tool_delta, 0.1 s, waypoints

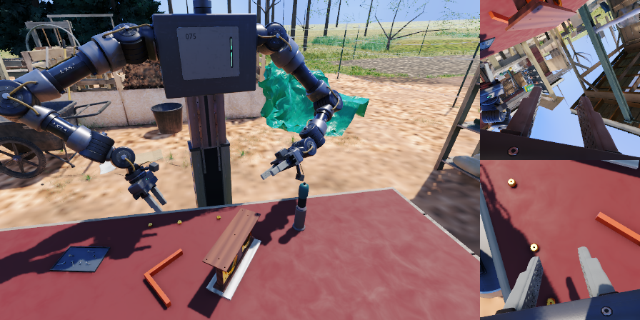R -294 539 657, 49 86 -13, -1 -15 -99, 44. L 89 421 668, -71 9 -70, 49 -64 -58, 44. Base. Camera 665, -1 48 88, 100 2 0

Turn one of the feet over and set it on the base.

R451480506498510519500 L501501500500500500500 B500500500
